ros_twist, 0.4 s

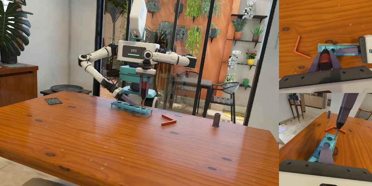R 377 129 65, -14 86 -49, 99 16 1, 0. L 409 206 172, 0 1 -100, 2 -100 -1, 34. Base. Camera 1724 634 500, -92 -32 -23, -35 93 10

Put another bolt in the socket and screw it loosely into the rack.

right_twist: {linear: {x: 0.000, y: 0.000, z: 0.029}, angular: {x: 0.00, y: 0.00, z: 0.00}}
right_gripper: {position: 0.004}
left_twist: {linear: {x: 0.026, y: -0.039, z: 0.092}, angular: {x: 0.00, y: 0.00, z: 0.00}}
left_gripper: {position: 0.000}
cmd_vel: {linear: {x: 0.000, y: 0.000}, angular: {z: 0.000}}
